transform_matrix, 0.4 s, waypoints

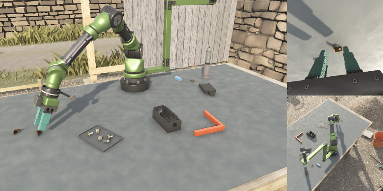R 292 -495 38, 13 -43 -89, 95 30 0, 38. Camera 1104 -386 493, -84 33 -43, 37 93 -1
matrix: -0.266 0.955 0.133 0.292 0.852 0.297 -0.431 -0.495 -0.451 -0.001 -0.893 0.038; gripper: 0.038

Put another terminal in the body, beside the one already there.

matrix: -0.283 0.949 0.142 0.291 0.846 0.317 -0.428 -0.499 -0.451 -0.001 -0.892 0.019; gripper: 0.013
